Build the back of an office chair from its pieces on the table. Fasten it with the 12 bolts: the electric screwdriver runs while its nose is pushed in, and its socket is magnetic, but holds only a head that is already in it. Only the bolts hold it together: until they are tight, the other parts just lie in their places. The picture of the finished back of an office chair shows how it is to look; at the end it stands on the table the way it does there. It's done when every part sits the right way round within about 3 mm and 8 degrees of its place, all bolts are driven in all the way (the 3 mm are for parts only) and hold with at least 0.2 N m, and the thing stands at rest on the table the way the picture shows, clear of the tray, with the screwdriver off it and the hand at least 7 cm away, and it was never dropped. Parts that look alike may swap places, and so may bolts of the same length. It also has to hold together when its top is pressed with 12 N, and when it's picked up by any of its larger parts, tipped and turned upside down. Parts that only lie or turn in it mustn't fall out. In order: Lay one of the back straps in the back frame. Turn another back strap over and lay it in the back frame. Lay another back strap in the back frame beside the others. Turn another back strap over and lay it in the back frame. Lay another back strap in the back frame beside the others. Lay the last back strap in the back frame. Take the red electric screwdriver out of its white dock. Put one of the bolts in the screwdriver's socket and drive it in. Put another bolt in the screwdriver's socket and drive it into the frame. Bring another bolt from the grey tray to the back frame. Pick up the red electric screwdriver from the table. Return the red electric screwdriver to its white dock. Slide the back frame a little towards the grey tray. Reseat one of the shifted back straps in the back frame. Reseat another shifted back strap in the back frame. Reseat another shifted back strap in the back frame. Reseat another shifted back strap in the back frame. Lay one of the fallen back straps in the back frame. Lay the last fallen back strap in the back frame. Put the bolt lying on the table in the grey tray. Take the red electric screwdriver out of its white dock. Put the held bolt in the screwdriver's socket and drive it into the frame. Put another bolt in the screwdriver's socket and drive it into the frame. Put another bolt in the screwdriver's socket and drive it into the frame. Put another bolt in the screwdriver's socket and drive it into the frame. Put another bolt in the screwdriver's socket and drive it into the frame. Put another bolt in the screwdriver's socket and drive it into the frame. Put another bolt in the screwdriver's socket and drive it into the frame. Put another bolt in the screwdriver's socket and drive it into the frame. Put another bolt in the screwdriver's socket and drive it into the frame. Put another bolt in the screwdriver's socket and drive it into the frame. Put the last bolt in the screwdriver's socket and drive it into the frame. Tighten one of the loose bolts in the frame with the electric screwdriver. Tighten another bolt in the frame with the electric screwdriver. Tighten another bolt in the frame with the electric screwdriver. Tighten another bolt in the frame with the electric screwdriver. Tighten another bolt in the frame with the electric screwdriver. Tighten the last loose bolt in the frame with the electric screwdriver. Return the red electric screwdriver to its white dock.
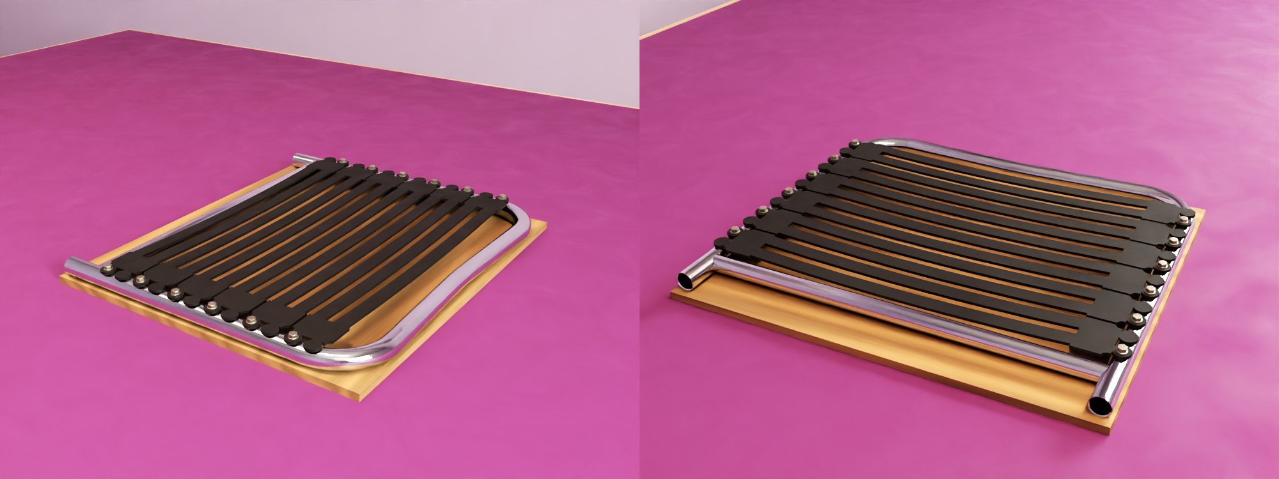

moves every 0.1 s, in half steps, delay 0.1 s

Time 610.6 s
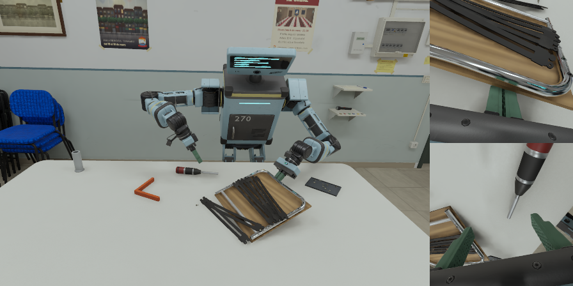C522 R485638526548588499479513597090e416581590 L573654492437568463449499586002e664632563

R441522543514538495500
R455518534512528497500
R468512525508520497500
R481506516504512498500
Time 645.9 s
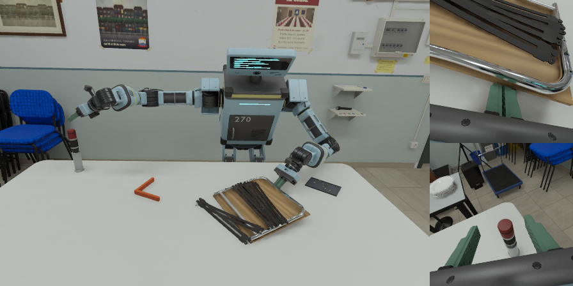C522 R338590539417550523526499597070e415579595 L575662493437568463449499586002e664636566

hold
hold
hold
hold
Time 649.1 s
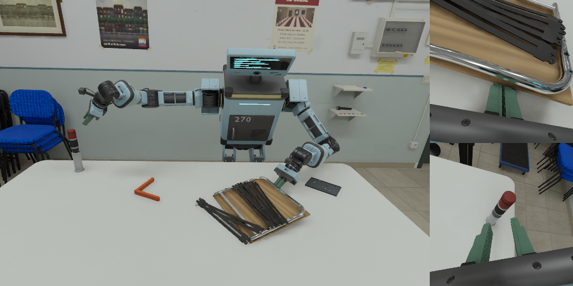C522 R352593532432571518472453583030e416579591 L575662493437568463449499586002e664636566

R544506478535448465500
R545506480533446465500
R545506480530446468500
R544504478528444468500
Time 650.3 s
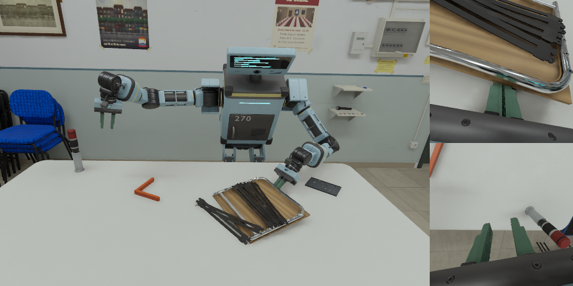C522 R383596519480598505413484454030e419576582 L575662493437568463449499586002e664635567

R547508482502436474500 Le502510498
R553504484498438476500e498494502
R563512487499442482500 Le502508498
R573508488497448486500e495500514
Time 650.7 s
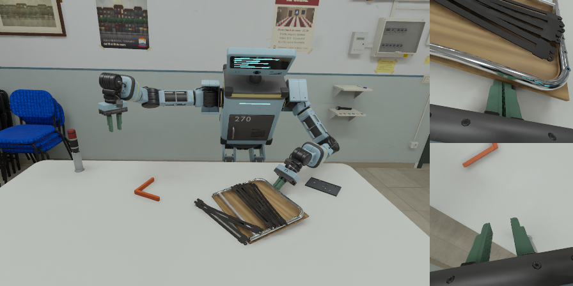C522 R395598515497600500443498418030e419575582 L575662493437568464449498586002e664635566

R586518491499452490500 Le500504498
R594516493498456494500e495502518
R600520498498458496500 Le500506500
R604514502496460496500e497502514
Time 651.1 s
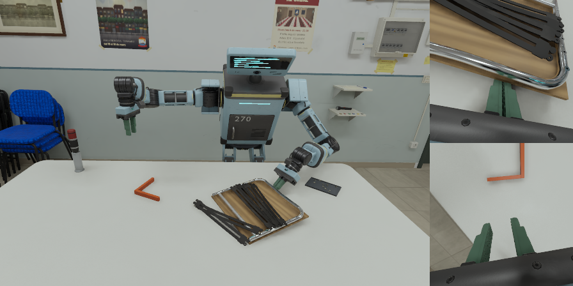C522 R415601513503600499477499403030e418577585 L575662493437569464449499586002e664635566

R603516504498460496500 Le500504500
R604510502496460496500e500498498
R604514500496460498500
R598508498496460498500
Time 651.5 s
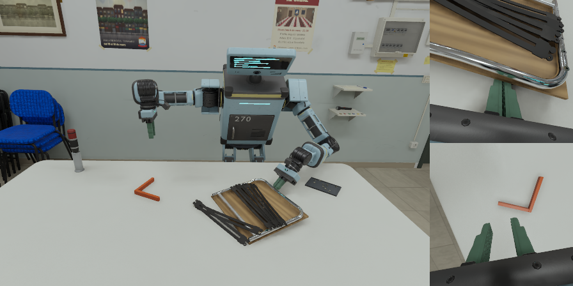C522 R438604514505600497508497400030e417578586 L575662493437569464449499586002e664635566

R598516496498460496500
R602518494496460496500
R600518496494460498500e513504463
R596514498494460498500
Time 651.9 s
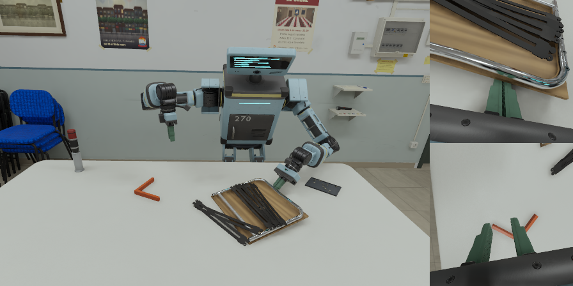C522 R461608514507600496538494408030e419579580 L575662493437569464449499586002e664635566

R598514498496460498500
R600516496496460498500
R602518498494458498500e528506446
R602518502494458498500
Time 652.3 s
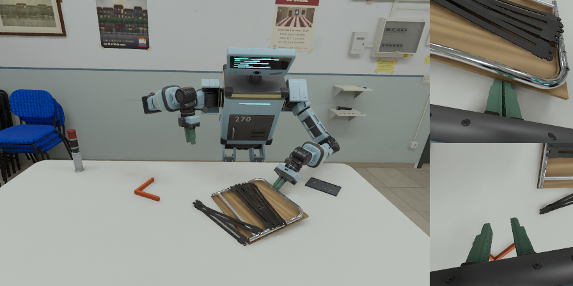C522 R483612513509599495565490424030e424581570 L575662493437569464449499586002e664635566

R603520504494460498500
R602520502494460498500
R600520500494460498500
R598516498494460498500
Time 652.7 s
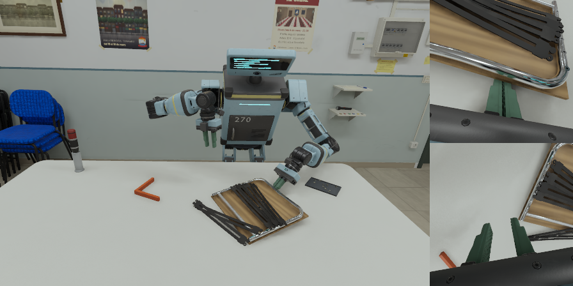C522 R505616514512599494585487449030e433583556 L575662493437569463449499586002e664636566

R600516500492460499500e560506443
R602520500492460499500
R602520500492460501500
R602520498492460501500
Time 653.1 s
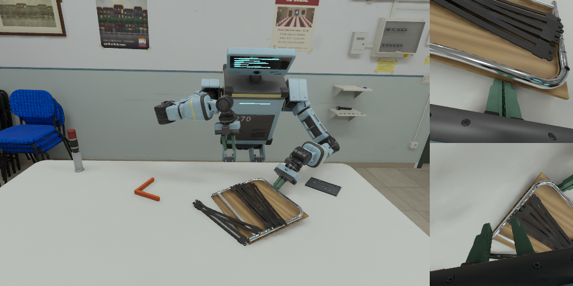C522 R528620515514599492596484478030e446585543 L575662493437569463449499586002e664635566

R598520496490460499500
R592530495492460501500
R586540491492460501500
R577552488490460501500
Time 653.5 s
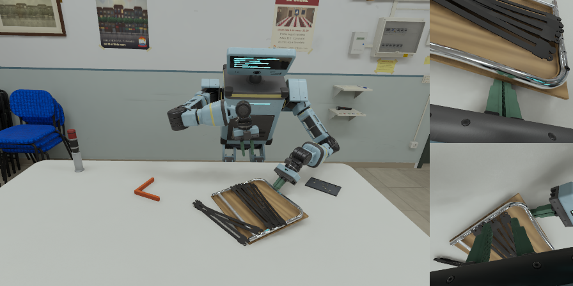C522 R549626514516598491598485510030e464588533 L575662493437569463449499586002e664635566

R565558489490464501500
R551556490492468501500
R537546491494474498500
R522530494496484498500
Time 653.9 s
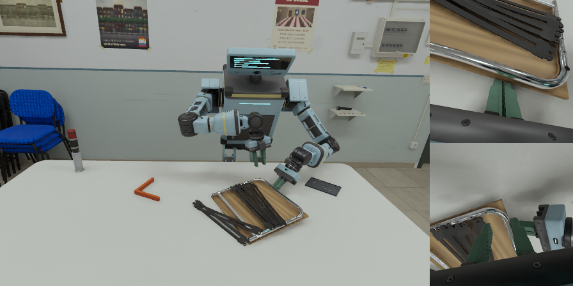C522 R562638512518598490592487537030e476594530 L575662493437569464449499586002e664635566

R510516497496492500500
R504506498
hold
hold
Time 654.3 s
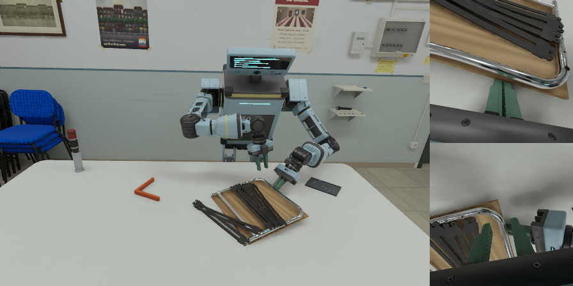C522 R565641511519598488590488542030e479596529 L575662493437569463449499586002e664635566

hold
hold
hold
hold
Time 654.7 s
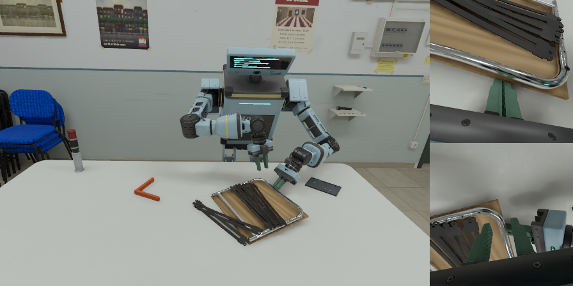C522 R565641511519598488590488542030e479596529 L575662493437569464449499586002e664635566

hold
hold
hold
hold
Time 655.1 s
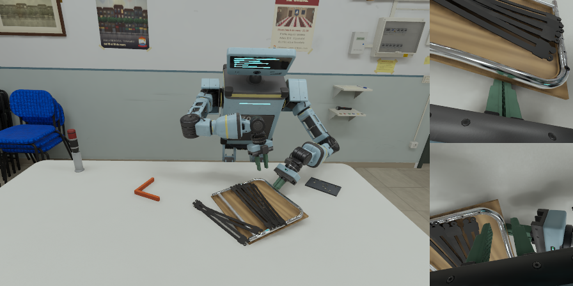C522 R565641511519598488590488542030e478596529 L575662493437569464449499586002e664635566

hold
hold
hold
hold
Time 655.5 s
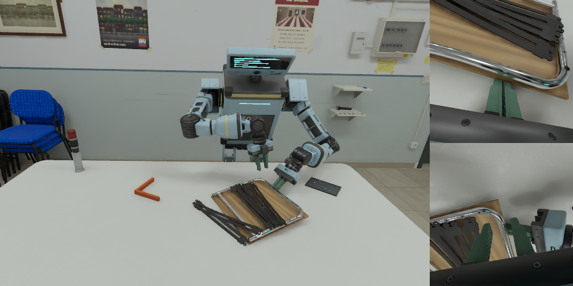C522 R565641511519598488590488542030e478596529 L575662493437569464449499586002e664635566

hold
hold
hold
hold
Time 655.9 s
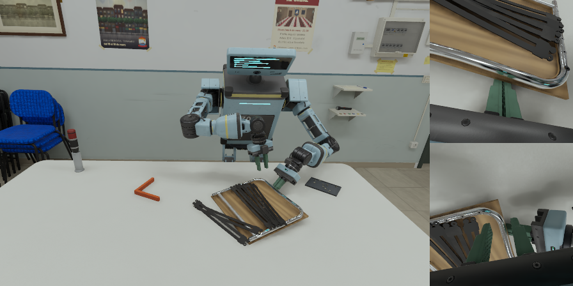C522 R565641511519598488590488542030e478596529 L575662493437569464449499586002e664635566

hold
hold
hold
hold
